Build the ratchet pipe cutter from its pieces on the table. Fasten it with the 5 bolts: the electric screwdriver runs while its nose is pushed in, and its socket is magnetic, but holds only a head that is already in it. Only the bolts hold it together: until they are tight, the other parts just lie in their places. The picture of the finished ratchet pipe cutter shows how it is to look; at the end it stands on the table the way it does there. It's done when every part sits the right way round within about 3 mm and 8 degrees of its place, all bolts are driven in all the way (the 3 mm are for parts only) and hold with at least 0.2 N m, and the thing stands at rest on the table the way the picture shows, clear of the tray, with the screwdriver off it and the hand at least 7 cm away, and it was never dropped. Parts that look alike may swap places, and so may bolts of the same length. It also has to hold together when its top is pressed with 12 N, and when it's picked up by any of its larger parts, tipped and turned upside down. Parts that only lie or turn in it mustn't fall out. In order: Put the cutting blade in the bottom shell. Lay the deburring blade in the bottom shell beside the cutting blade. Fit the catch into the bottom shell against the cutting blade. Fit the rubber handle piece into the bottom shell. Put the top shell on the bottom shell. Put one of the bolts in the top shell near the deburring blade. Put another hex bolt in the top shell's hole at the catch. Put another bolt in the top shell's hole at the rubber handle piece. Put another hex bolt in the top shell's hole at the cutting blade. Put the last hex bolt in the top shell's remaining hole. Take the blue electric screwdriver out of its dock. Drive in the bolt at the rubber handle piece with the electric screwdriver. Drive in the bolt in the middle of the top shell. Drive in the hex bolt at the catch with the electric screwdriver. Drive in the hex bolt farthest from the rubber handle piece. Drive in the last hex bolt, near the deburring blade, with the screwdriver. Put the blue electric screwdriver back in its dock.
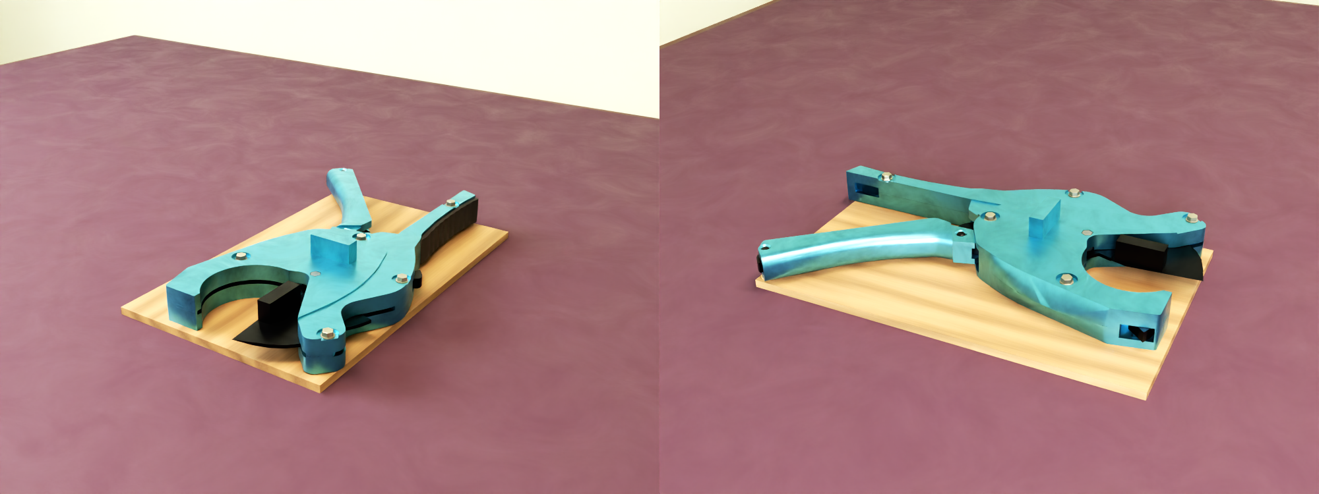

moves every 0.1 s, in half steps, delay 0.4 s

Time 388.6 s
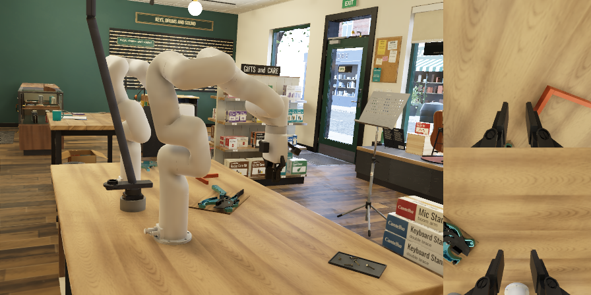C510 R551585607500600500542500409040e467494549 L459608759502600496562502579027e386493705

L434496572500466502500
L430496571500466502500
L432496569499466504500
L434494570499466504500
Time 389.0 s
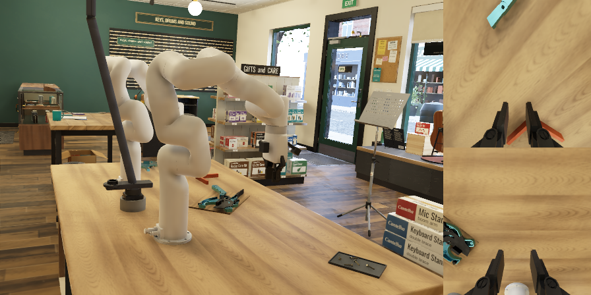C510 R551585607500600500542500409040e467494549 L442607777502600495536504593026e389493704

L432494571500466502500
L431492573500466502500
L431492573497464504500
L434492572497466504500
